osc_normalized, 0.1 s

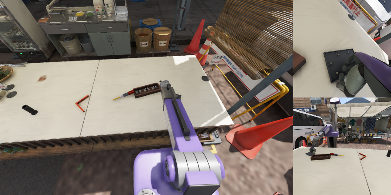R 641 -92 773, -4 21 -98, 17 -96 -21, 0, tips 17 36 103, 19 59 104, 6 36 86, -8 31 78, -18 32 70. Base. Head -5 54. Camera 29 164 1653, 58 -5 -81, -9 -100 0

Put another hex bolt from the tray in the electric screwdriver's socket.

[0.000, 0.000, 0.000, 0.000, 0.000, 0.000, 1.00, 0.000, 0.000, 0.000, 0.000, 0.000, 0.000, 0.000, 0.000, 0.000, 0.000, 0.000, 0.000, 0.000, 0.000, 0.000, 0.000, 0.000, 0.000, 0.000, 0.000]
